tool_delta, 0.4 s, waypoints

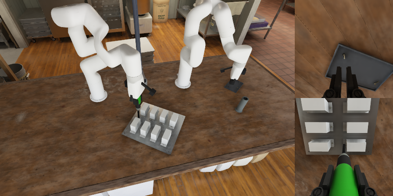R -53 646 628, 6 100 -2, -42 0 -91, 34. L 642 798 965, 5 100 -2, 34 0 94, 8. Camera 1624, 0 71 70, 100 0 0

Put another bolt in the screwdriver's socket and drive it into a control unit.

R500503509500500500466 L500499527500500506501
